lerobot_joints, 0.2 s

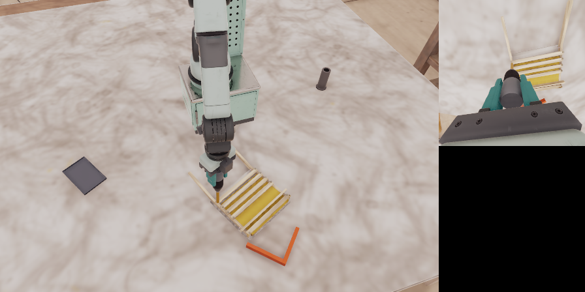R joints 16 29 3 120 -4 31 -35, 394 -126 195, -1 0 -100, -42 91 0, 36. Camera 901 -280 1010, -59 19 -78, 30 95 0
{"j1.pos": 16.3, "j2.pos": 29.5, "j3.pos": 3.4, "j4.pos": 120.5, "j5.pos": -4.0, "j6.pos": 30.6, "j7.pos": -34.9, "grip.pos": 38}

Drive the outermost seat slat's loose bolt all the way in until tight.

{"j1.pos": 16.4, "j2.pos": 30.4, "j3.pos": 3.4, "j4.pos": 120.5, "j5.pos": -3.9, "j6.pos": 29.6, "j7.pos": -35.0, "grip.pos": 0}
